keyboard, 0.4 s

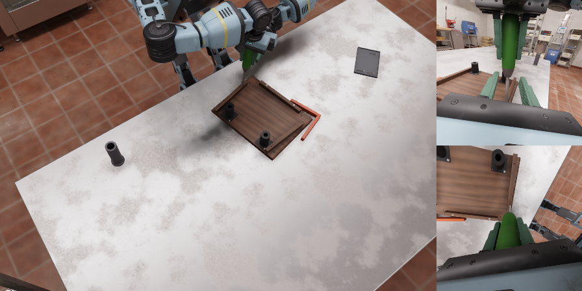R 114 1013 912, -7 100 3, -93 -8 36, 33. L 131 1053 960, -45 5 -89, -89 10 45, 43. Base. Camera 1961, 1 88 48, 100 -1 0

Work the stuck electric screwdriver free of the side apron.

R> x33 L> d17 f23 s21 i2 e20 l14 x22
